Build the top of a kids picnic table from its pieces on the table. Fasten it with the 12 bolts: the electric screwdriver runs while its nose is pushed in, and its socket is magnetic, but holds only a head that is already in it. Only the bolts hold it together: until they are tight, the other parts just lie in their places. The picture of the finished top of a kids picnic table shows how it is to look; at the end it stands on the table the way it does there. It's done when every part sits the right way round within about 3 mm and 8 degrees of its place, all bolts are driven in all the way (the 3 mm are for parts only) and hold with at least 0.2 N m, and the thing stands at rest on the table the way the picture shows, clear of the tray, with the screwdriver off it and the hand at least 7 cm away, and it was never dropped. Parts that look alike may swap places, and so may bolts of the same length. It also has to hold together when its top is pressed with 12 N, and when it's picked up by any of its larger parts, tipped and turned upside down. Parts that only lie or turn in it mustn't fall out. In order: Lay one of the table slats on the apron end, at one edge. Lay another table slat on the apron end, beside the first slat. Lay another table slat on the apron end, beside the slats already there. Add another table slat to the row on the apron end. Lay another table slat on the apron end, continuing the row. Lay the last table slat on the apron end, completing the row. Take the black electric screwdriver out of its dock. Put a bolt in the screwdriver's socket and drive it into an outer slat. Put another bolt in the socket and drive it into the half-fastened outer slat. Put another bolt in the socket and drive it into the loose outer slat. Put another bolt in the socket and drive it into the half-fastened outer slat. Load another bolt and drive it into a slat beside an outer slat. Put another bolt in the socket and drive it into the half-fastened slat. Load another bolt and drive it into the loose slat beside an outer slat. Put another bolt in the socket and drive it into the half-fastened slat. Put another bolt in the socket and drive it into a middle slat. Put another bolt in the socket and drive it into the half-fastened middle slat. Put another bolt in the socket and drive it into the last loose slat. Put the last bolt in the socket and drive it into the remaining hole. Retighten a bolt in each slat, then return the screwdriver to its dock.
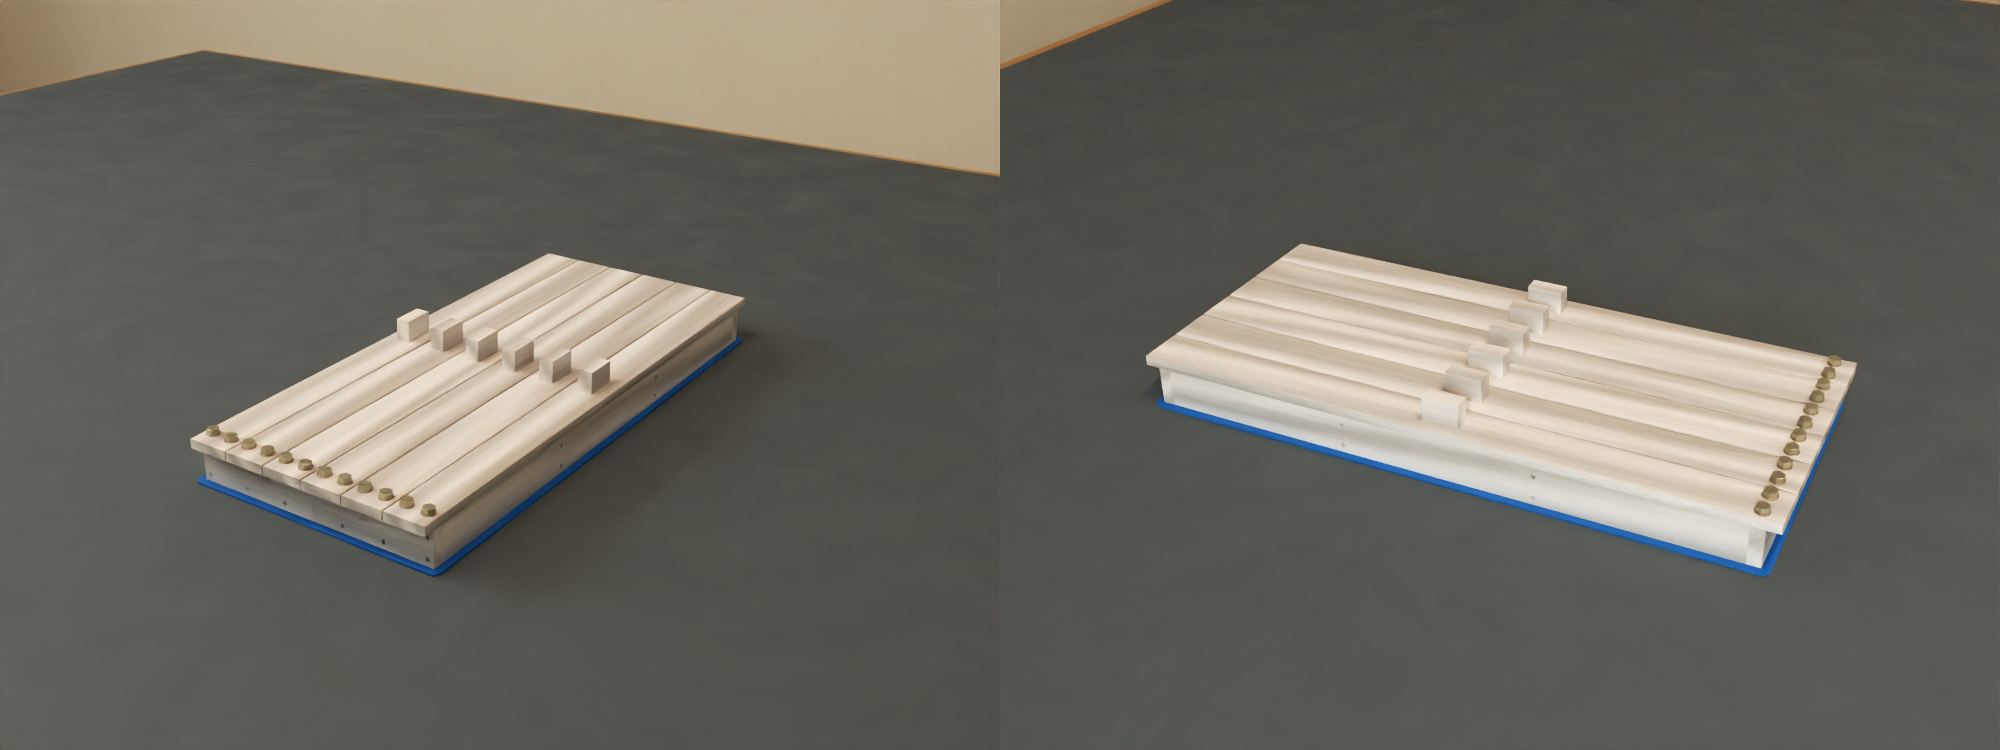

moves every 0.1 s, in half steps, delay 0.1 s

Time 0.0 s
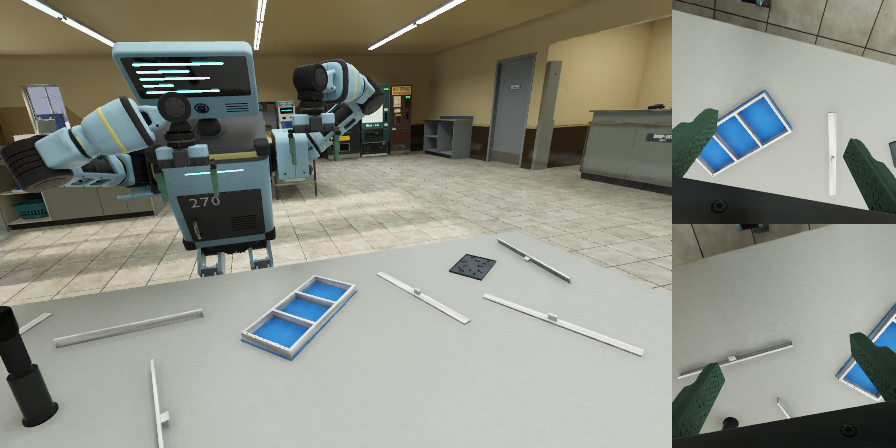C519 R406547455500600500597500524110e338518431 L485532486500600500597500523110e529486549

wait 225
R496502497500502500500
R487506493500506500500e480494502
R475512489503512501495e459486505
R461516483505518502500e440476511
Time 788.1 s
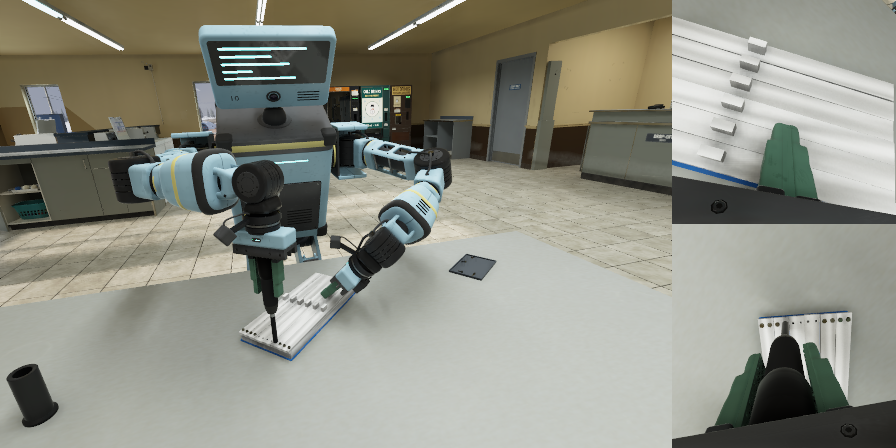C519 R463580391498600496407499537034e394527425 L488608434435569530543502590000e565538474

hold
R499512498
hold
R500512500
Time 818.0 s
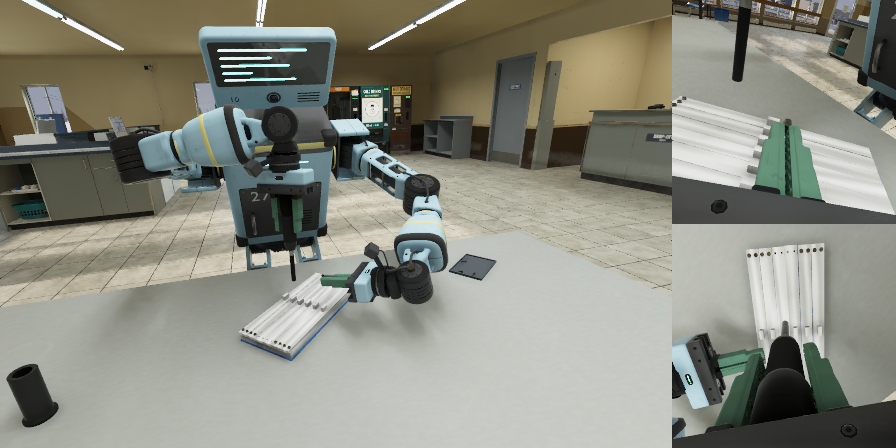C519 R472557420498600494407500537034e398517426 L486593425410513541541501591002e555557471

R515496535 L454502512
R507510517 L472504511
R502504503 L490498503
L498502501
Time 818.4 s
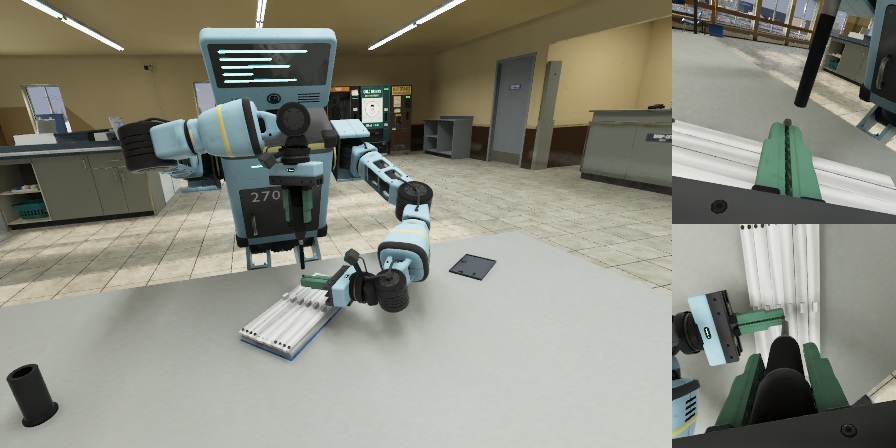C519 R476556428498600495407500537034e401512427 L475593427410508542542500591002e552560470

hold
hold
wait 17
R498502497
R496508493
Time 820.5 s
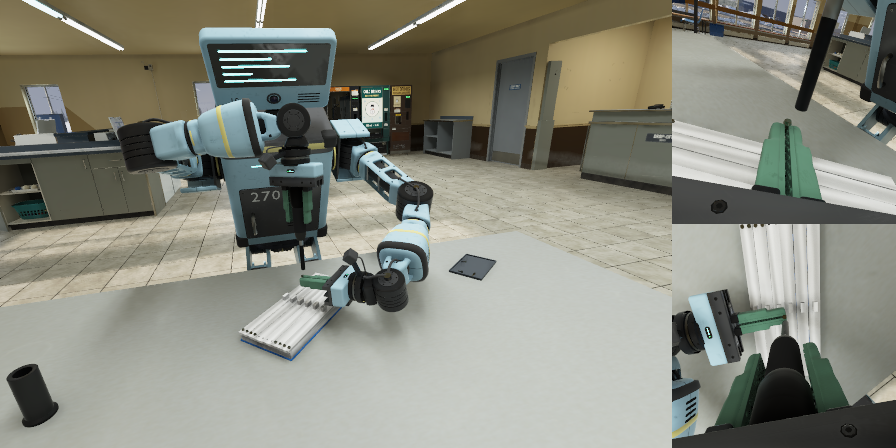C519 R476556428498600495407500537034e401512427 L475593427410508542542500591002e552560470

R494510494
R495508496
R498506497
R500504500
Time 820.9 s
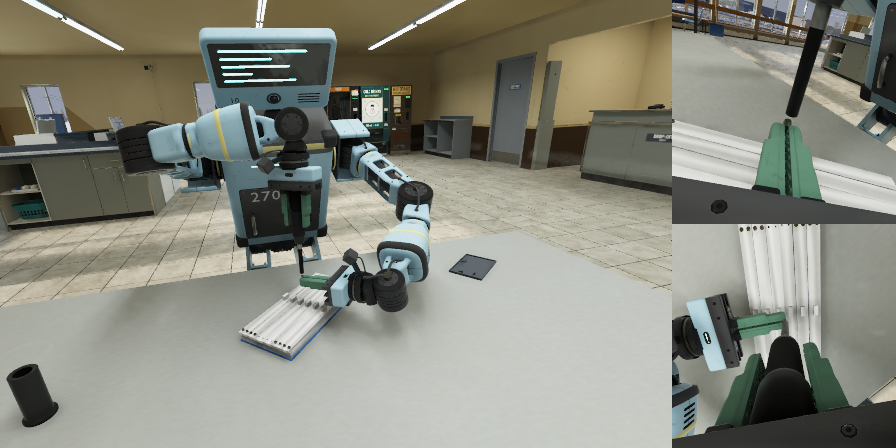C519 R475558427498600495407500537034e400513427 L475593427410508542542500591002e552560470

R500502500
R500502500
hold
R503500501 L500498500
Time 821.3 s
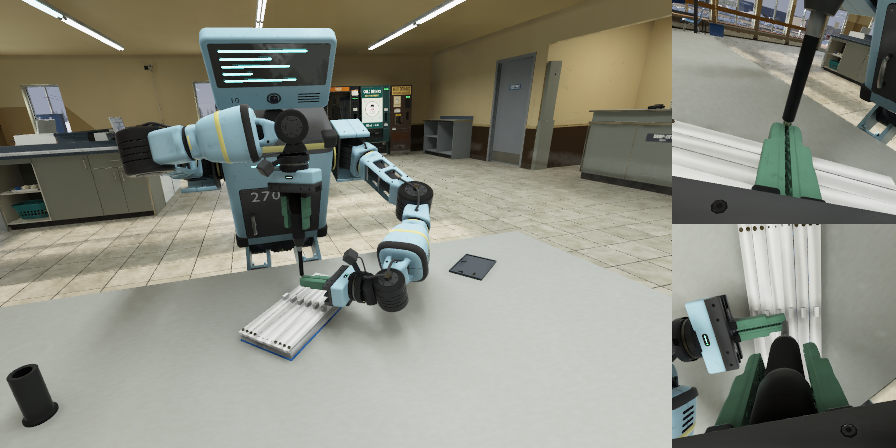C519 R475559427498600495407500537034e400514427 L475593427410508542542500591002e552560470

R503500501
R502502499
hold
R500504500
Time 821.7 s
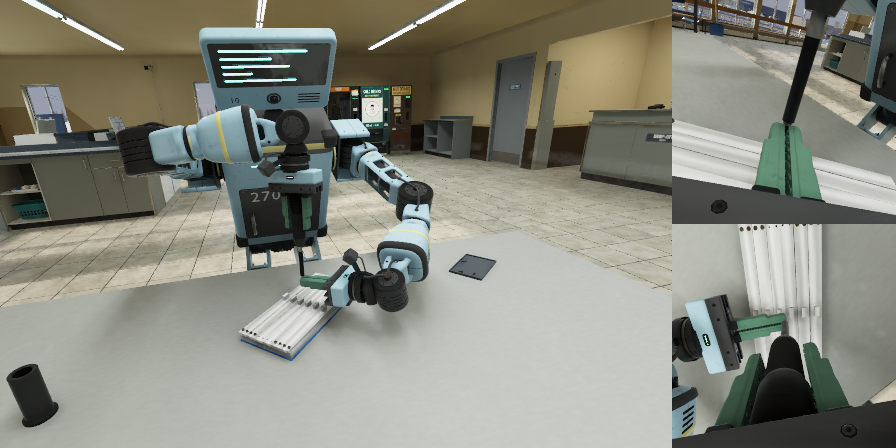C519 R476560427498600495407500537034e400514427 L475594427410509542542500591002e552560470

R500506500
R498508501
R498508501
R498508501
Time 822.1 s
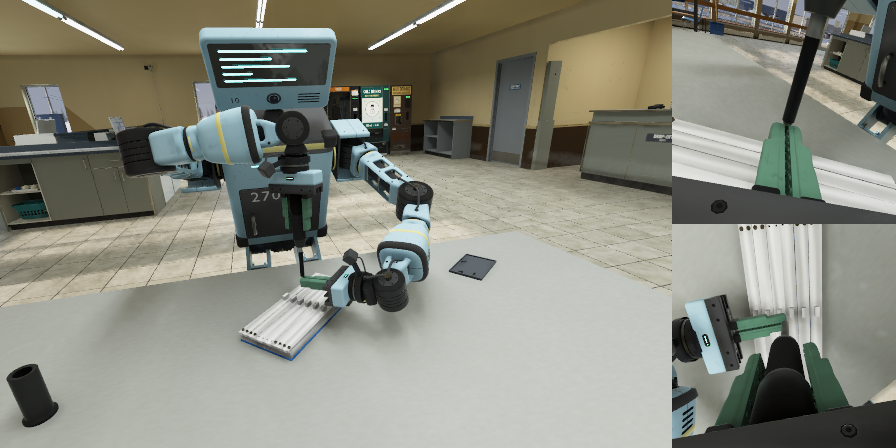C519 R476560427498600495407500537034e400514427 L475594427410509542542500591002e552560470

R500508500
R500510500
hold
hold
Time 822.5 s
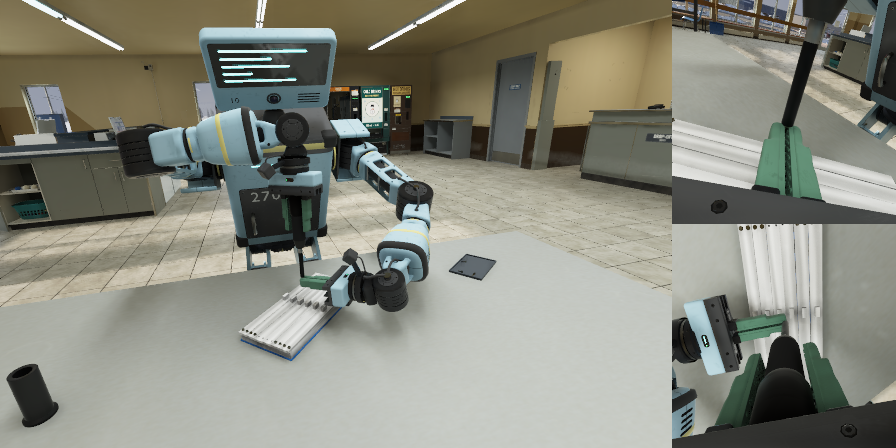C519 R475561427498600495407500537034e400515426 L475594427410509542542500591002e552560470

hold
hold
hold
hold
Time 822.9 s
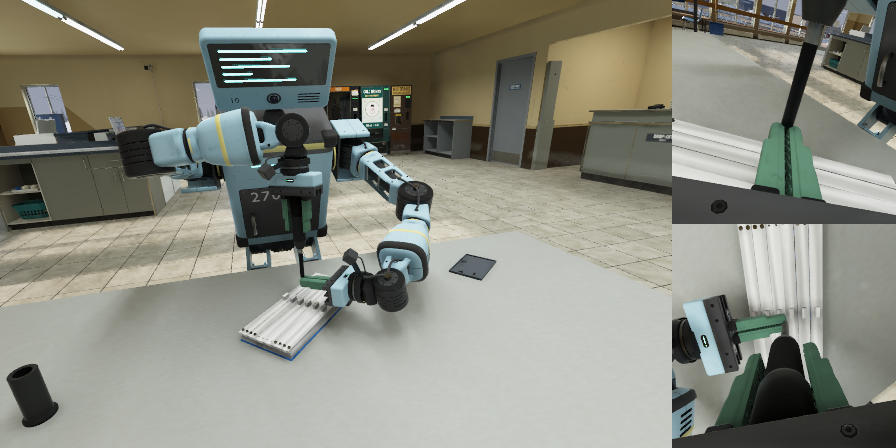C519 R475561427498600495407500537034e400515426 L475594427410509542542500591002e552560470

hold
hold
hold
hold
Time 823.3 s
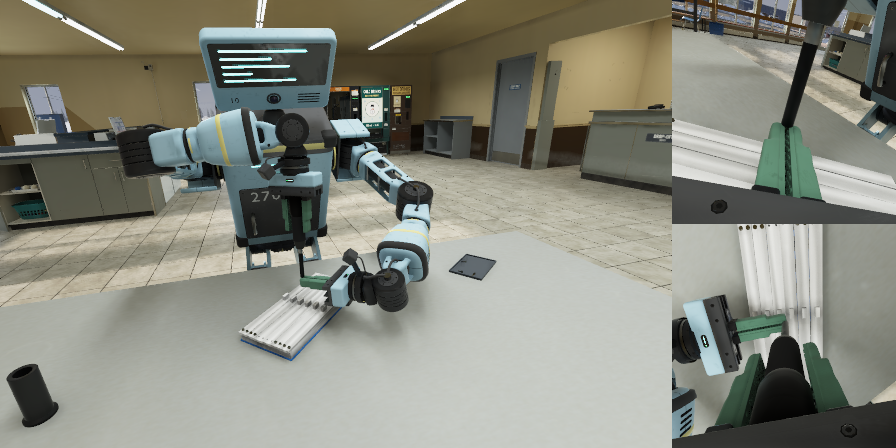C519 R475561427498600495407500537034e400515426 L475594427410509542542500591002e552560470

hold
hold
hold
hold
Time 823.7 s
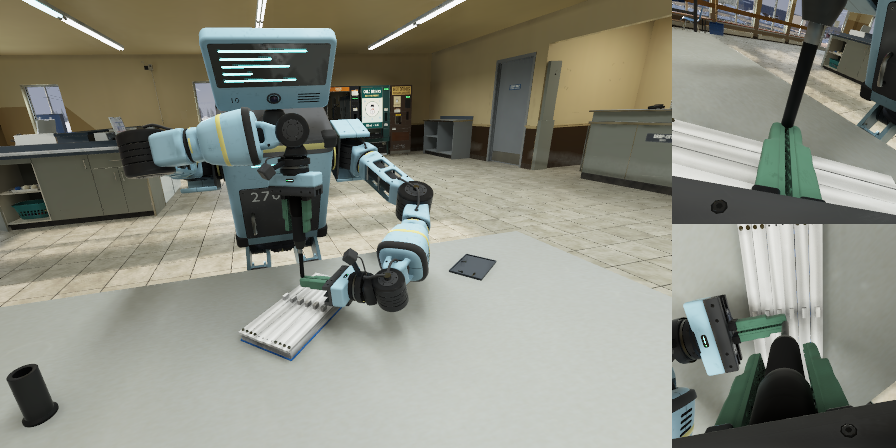C519 R475561427498600495407500537034e400515426 L475594427410509542542500591002e552560470

hold
hold
hold
hold
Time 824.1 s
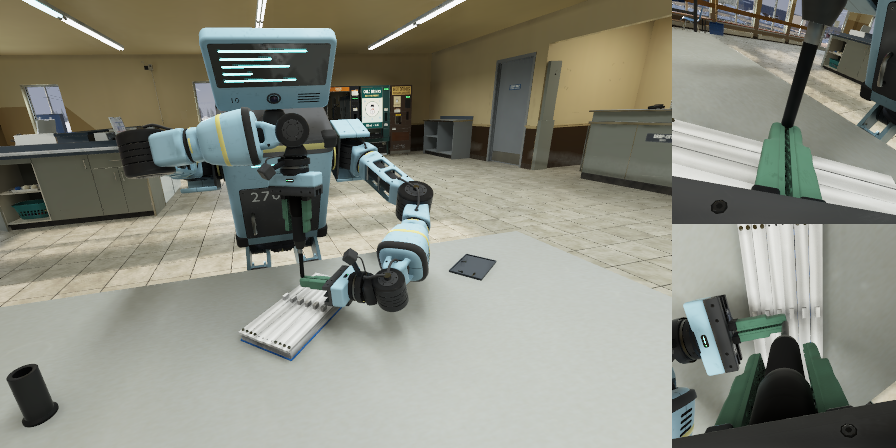C519 R475561427498600495407500537034e400515426 L475594427410509542542500591002e552560470

hold
hold
hold
hold
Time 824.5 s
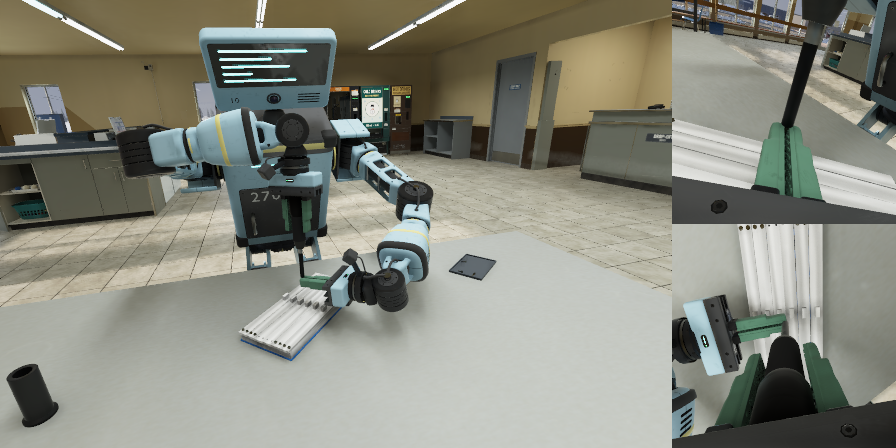C519 R475561427498600495407500537034e400515426 L475594427410509542542500591002e552560470

L498498501501500502514
L498498501501500502510
hold
L503502501500500500500
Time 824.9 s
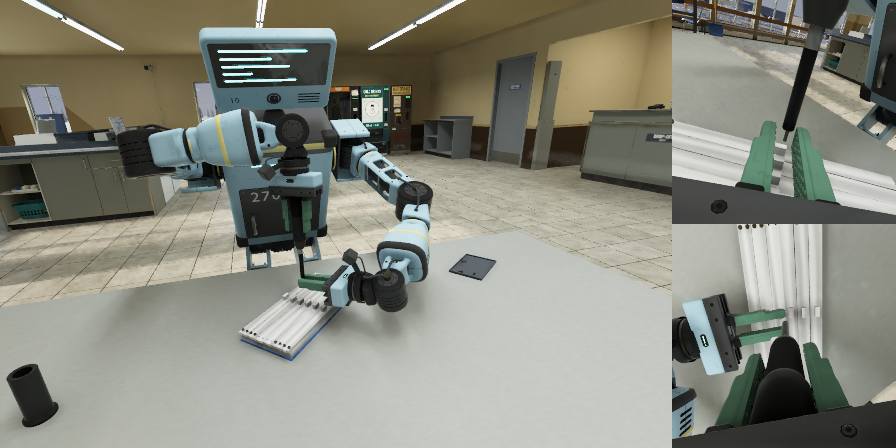C519 R475562427498600495407500537034e400515426 L475593427410508542542500591015e552560470

R498494497 L506504499
R494488490 L514508497498500497500
R487490473 L521512497496500489500
R475500448 L525518504490500478497e524470502
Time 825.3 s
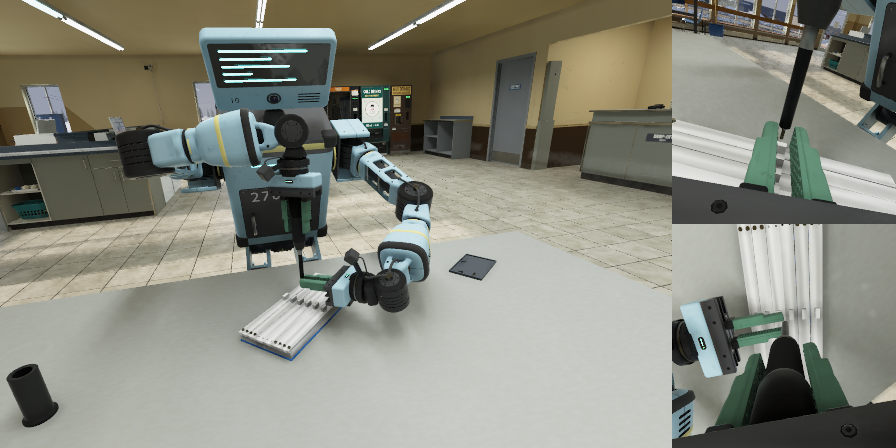C519 R475561426498600495407500537033e399515426 L476594427410509542542501591013e552560470

R467512429 L521520513486500471496
R462522416 L514520520484500468500
R460528412499500498500 L508518523483500466500
R459530415 L507516524482502464500
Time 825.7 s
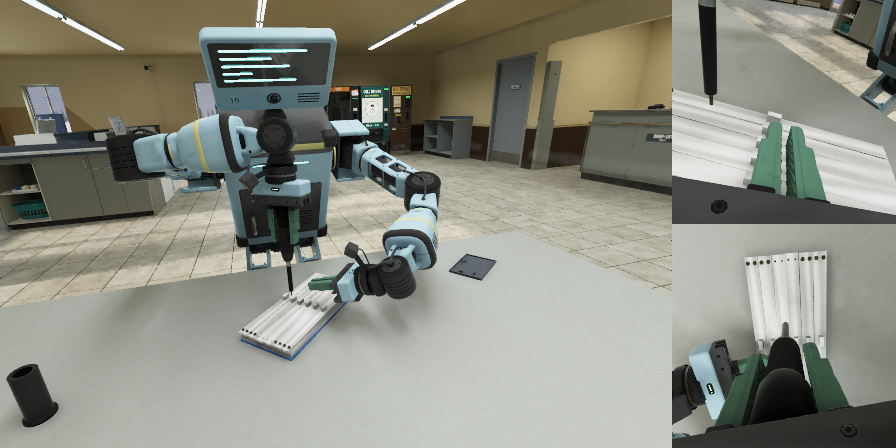C519 R469564411498600495407500537034e394517425 L480598429414530540542501591006e559553472

R465530430 L506516522483500466494
R475530452 L506516522483500466500
R486530471 L507518521484500468500e513446502
R495526487 L506522519485500474500
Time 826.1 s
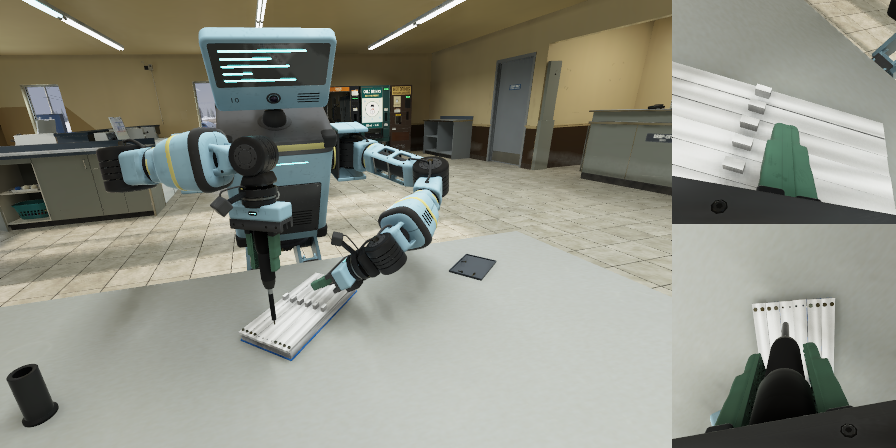C519 R461570396499600495407501537034e389522425 L482602434425556535543501590000e564542474

R497516495 L505524513489500481500
R500506500 L504522507496500489500
L501516502
hold
